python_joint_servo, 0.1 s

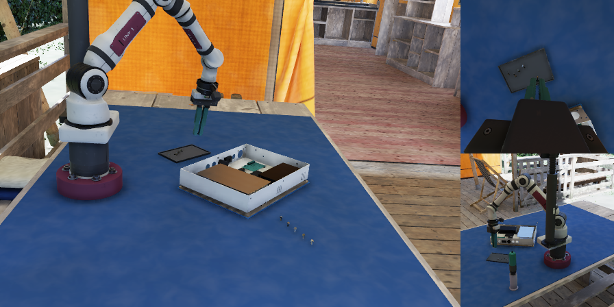R joints -41 38 100 -2 52 -88, 284 291 79, -13 7 -99, 95 29 -10, 6. Camera 283 -1167 557, 7 93 -35, 100 -5 8
arm.servo_j([-0.714, 0.660, 1.753, -0.037, 0.916, -1.528])
arm.gripper.move(0.006)

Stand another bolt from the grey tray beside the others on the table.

arm.servo_j([-0.626, 0.674, 1.683, -0.024, 1.038, -1.445])
arm.gripper.move(0.004)
